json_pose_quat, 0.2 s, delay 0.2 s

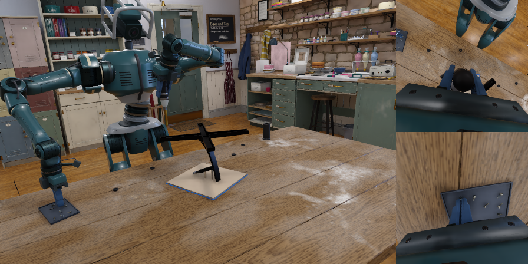R 381 -441 15, 0 0 -100, 95 30 0, 2. L 392 7 369, -41 -12 -91, -28 96 0, 34. Base. Camera 1445 -425 515, -84 47 -27, 50 86 -6
{"right": {"position": [0.381, -0.441, 0.015], "rotation": [0.000, 0.591, 0.807, 0.001], "gripper": 0.002}, "left": {"position": [0.392, 0.007, 0.369], "rotation": [0.215, 0.137, -0.967, 0.030], "gripper": 0.034}, "base": [0.000, 0.000, 0.000]}

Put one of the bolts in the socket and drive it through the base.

{"right": {"position": [0.381, -0.433, 0.036], "rotation": [-0.017, 0.594, 0.804, 0.022], "gripper": 0.000}, "left": {"position": [0.392, -0.002, 0.371], "rotation": [0.216, 0.128, -0.968, 0.028], "gripper": 0.000}}
